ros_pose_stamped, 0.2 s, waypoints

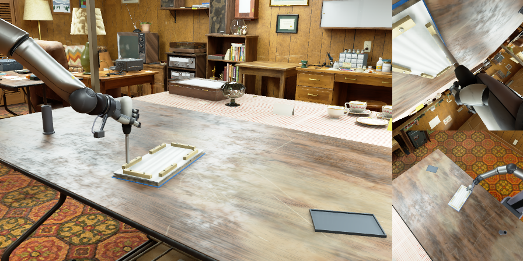R 500 -627 160, 73 -65 -20, 57 74 -36, 0, tips 30 55 86, 16 30 60, 5 29 62, -8 25 59. Base. Camera -271 -1397 438, 77 58 -27, 60 -80 1
pose: {position: {x: 0.4999, y: -0.6272, z: 0.1595}, orientation: {x: 0.138, y: 0.764, z: -0.331, w: 0.537}}
gripper: {position: 0.0000}
thumb: {thumb_x: 0.0304, thumb_y: 0.0549, thumb_z: 0.0855}
index: {index_x: 0.0165, index_y: 0.0300, index_z: 0.0598}
middle: {middle_x: 0.0047, middle_y: 0.0287, middle_z: 0.0618}
ring: {ring_x: -0.0077, ring_y: 0.0253, ring_z: 0.0594}
base: {forward: 0.0000, left: 0.0000, turn_left: 0.000}

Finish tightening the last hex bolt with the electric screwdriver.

pose: {position: {x: 0.4997, y: -0.6276, z: 0.1536}, orientation: {x: 0.139, y: 0.762, z: -0.333, w: 0.538}}
thumb: {thumb_x: 0.0285, thumb_y: 0.0617, thumb_z: 0.0816}
index: {index_x: 0.0156, index_y: 0.0370, index_z: 0.0438}
middle: {middle_x: 0.0046, middle_y: 0.0358, middle_z: 0.0409}
ring: {ring_x: -0.0082, ring_y: 0.0338, ring_z: 0.0379}
base: {forward: -0.0001, left: -0.0001, turn_left: 0.000}
